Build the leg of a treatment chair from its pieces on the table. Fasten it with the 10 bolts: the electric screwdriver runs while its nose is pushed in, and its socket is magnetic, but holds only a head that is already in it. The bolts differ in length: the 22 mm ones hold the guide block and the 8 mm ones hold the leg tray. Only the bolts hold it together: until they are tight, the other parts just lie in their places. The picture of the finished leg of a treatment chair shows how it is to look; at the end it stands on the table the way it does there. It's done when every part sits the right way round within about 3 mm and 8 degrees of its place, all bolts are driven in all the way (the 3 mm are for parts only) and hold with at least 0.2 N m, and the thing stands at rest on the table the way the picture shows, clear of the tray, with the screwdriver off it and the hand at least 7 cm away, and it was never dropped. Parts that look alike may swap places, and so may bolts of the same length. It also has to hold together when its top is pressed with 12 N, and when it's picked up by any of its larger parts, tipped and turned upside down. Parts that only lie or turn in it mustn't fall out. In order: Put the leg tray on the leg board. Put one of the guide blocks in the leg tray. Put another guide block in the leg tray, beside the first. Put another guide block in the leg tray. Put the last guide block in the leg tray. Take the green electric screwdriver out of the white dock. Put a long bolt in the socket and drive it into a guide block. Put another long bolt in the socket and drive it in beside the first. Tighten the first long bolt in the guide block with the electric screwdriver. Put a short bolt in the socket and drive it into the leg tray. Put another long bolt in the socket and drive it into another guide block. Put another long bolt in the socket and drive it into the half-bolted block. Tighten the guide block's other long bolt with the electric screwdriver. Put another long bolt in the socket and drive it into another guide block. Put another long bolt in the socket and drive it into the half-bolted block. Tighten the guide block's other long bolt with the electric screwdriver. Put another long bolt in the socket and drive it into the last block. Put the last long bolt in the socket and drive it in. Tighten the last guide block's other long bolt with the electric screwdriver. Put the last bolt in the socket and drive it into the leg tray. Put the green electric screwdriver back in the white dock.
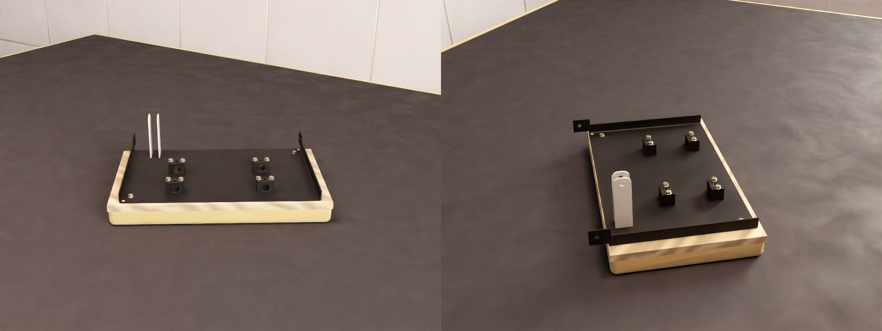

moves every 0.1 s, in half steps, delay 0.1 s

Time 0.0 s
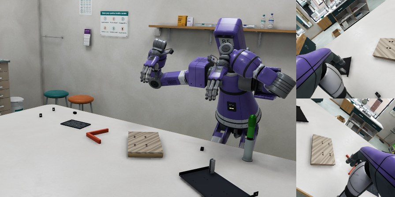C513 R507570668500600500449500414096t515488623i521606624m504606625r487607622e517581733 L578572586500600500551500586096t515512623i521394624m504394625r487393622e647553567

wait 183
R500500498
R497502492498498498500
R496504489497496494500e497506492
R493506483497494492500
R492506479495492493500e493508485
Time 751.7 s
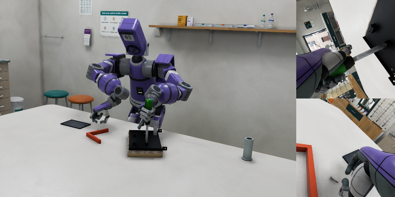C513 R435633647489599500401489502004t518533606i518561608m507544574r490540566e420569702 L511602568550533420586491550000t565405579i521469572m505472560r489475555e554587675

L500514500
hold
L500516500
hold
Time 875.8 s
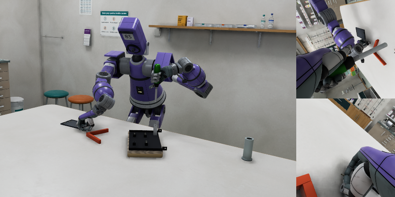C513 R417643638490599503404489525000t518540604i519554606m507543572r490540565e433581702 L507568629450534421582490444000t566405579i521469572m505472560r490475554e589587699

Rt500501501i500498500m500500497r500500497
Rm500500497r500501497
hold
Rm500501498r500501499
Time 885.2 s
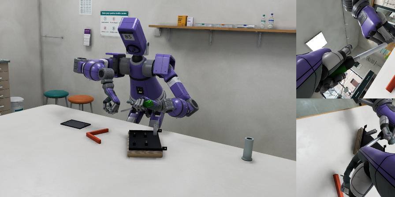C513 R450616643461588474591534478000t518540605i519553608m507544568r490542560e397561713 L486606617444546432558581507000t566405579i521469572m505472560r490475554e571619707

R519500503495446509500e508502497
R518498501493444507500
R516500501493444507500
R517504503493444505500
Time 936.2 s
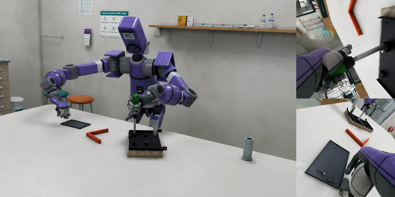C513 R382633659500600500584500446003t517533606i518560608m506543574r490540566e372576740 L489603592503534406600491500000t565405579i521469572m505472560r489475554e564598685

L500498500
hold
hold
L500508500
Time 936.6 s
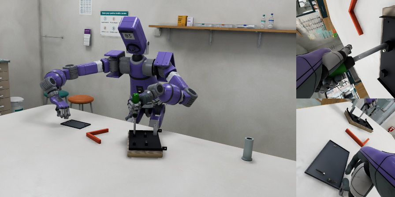C513 R382633659500600500584500446003t517533606i518560608m506543574r490540566e372576740 L489602592503534406600490500000t566405579i521469572m505472560r489475554e564598685

L500514500
L500518500
L500520500
hold
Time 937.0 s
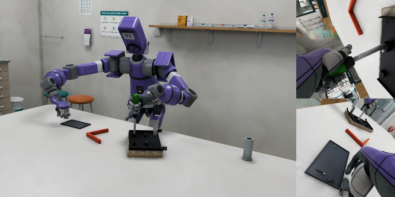C513 R382633659500600500584500446003t517533606i518560608m506543574r490540566e372576740 L489602592504533406600491500000t565404579i521470572m505473560r490475553e564598685

hold
hold
hold
hold
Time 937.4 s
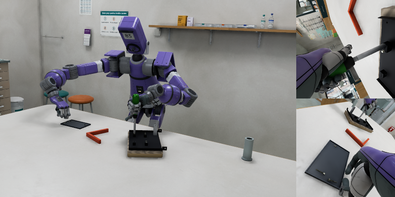C513 R382633659500600500584500446003t517533606i518560608m506543574r490540566e372576740 L489603593503534406600491500000t566405579i521469572m505472560r489475554e564598685

hold
hold
hold
hold
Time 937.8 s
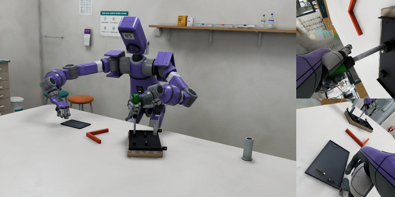C513 R382633659500600500584500446003t517533606i518560608m506543574r490540566e372576740 L489603593503534406600491500000t566405579i521469572m505472560r489475554e564598685

hold
hold
L502510500
L502502500
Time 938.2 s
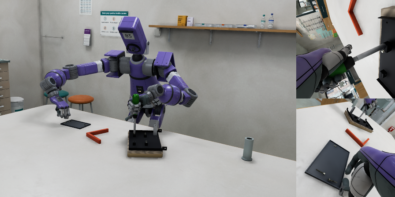C513 R382633659500600500584500446003t517533606i518560608m506543574r490540566e372576740 L489603593503534406600491500000t566405579i521469572m505472560r489475554e564598685

L502494498
L501486496
L500480490
L499474484
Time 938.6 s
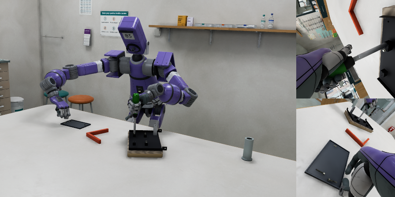C513 R382633659500600500584500446003t517533606i518560608m506543574r490540566e372576740 L489602592503534406600490500000t566405579i521469572m505472560r490475554e564597685

L501478480498500498500
L503488481500500498500
hold
hold
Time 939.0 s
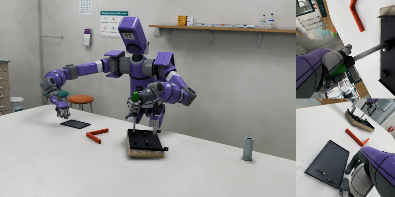C513 R382633659500600500584500446003t517533606i518560608m506543574r490540566e372576740 L489599588504534406599490501000t566405579i521469572m505472560r490475554e562596683

hold
hold
hold
hold
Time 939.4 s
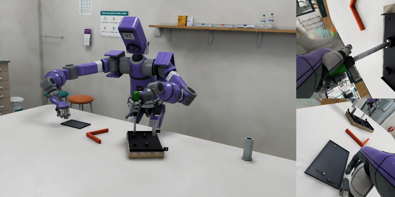C513 R382633659500600500584500446003t517533606i518560608m506543574r490540566e372576740 L489598588504533406599490500000t566405579i521469572m505472560r490475554e562595683

L500500500
hold
hold
hold
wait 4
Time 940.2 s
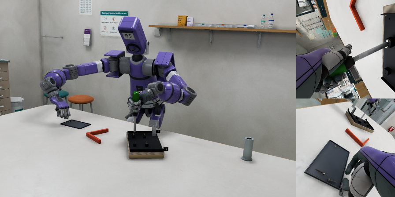C513 R382633659500600500584500446003t517533606i518560608m506543574r490540566e372576740 L489598588504533406599490500000t566405579i521469572m505472560r490475554e562595683

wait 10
L500496502
L500492502
L500484498
L497472492502500500500
L496472489
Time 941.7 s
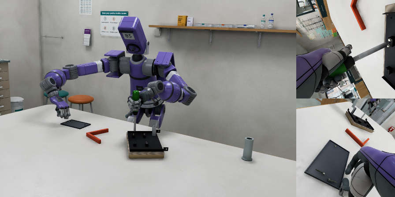C513 R382633659500600500584500446003t517533606i518560608m506543574r490540566e372576740 L489596588504533406599490500000t566405579i521469572m505472560r490475554e561594682

L495484485
L496506487
L496522490
L497528496
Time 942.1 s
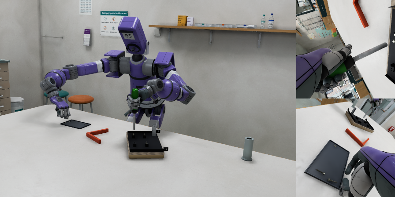C513 R382633659500600500584500446003t517533606i518560608m506543574r490540566e372576740 L488595585504534406599489500000t566405579i521469572m505472560r490475554e559593680

L498522498
L498510500
hold
L500500502
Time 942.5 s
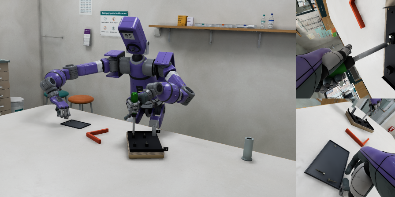C513 R382633659500600500584500446003t517533606i518560608m506543574r490540566e372576740 L488599585504534406599489500000t566405579i521469572m505472560r490475554e559594681

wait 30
L500500500
L500502500
L500504500
L500506502
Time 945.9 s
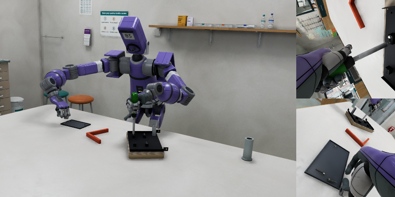C513 R382633659500600500584500446003t517533606i518560608m506543574r490540566e372576740 L488599585504534406599489500000t566405579i521469572m505472560r490475554e559595681

L500504502
L500504500
hold
hold
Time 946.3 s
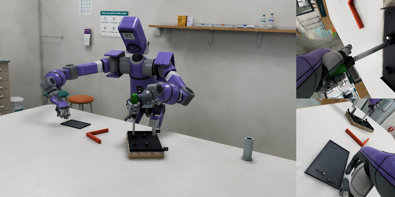C513 R382633659500600500584500446003t517533606i518560608m506543574r490540566e372576740 L488600585504534406599489500000t566405579i521469572m505472560r490475554e559595681

hold
hold
hold
hold
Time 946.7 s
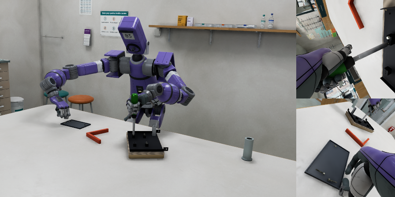C513 R382633659500600500584500446003t517533606i518560608m506543574r490540566e372576740 L488600585504534406599489500000t566405579i521469572m505472560r490475554e559595681

hold
hold
hold
L500506500
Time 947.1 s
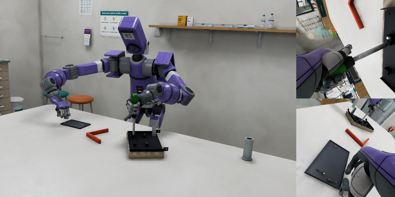C513 R382633659500600500584500446003t517533606i518560608m506543574r490540566e372576740 L488600585504534406599489500000t566405579i521469572m505472560r490475554e559595681

L500512500
L500516500
L500516500
L500516500
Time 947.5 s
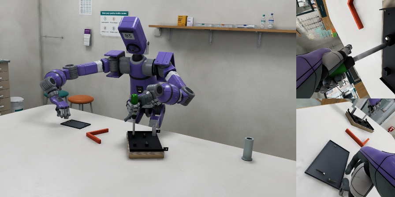C513 R382633659500600500584500446003t517533606i518560608m506543574r490540566e372576740 L488601585504534406599489500000t566405579i521469572m505472560r489475554e559595681

hold
hold
hold
hold
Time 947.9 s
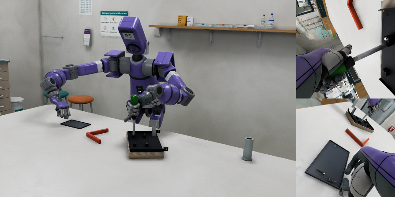C513 R382633659500600500584500446003t517533606i518560608m506543574r490540566e372576740 L488602585504534406599489500000t566405579i521469572m505472560r489475554e559595681

hold
hold
hold
hold
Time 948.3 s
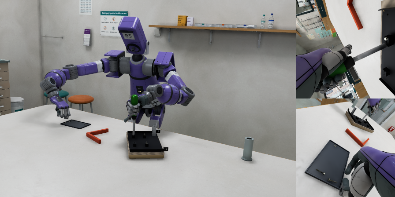C513 R382633659500600500584500446003t517533606i518560608m506543574r490540566e372576740 L488602585504534406599489500000t566405579i521469572m505472560r489475554e559596681

L500512500
hold
L500514500
hold
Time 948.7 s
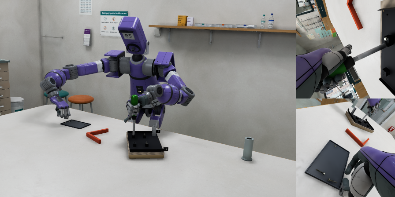C513 R382633659500600500584500446003t517533606i518560608m506543574r490540566e372576740 L488602585504534406599490500000t566405579i521469572m505472560r489475554e559596681

L500514500
L500514500
L500516500
hold
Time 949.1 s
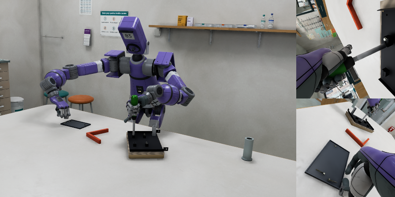C513 R382633659500600500584500446003t517533606i518560608m506543574r490540566e372576740 L488602585504534406599490500000t566405579i521469572m505472560r489475554e559596682

L500516500
hold
hold
hold
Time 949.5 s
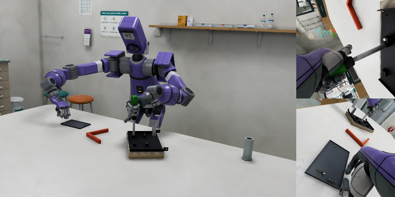C513 R382633659500600500584500446003t517533606i518560608m506543574r490540566e372576740 L488603585504534406599490500000t566405579i521469572m505472560r489475554e559596682

hold
hold
hold
L500516500
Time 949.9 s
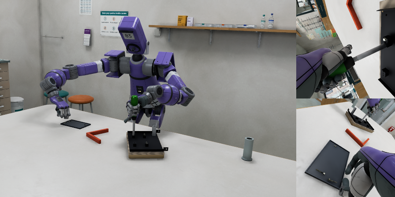C513 R382633659500600500584500446003t517533606i518560608m506543574r490540566e372576740 L488603585504534406599489500000t566405579i521469572m505472560r489475554e559596682

hold
hold
L500516500
hold
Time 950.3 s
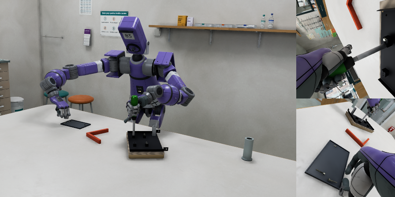C513 R382633659500600500584500446003t517533606i518560608m506543574r490540566e372576740 L488603585504534406599490500000t566405579i521469572m505472560r489475554e559596682

L500518500500500498500
hold
hold
hold
